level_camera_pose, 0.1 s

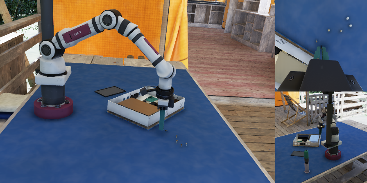R 137 525 1013, 4 100 9, -16 10 -98, 6. Camera 557, 3 35 94, 100 -8 0
R534631503504600509484510402006

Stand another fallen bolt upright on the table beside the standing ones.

R535631502503598520464520409004
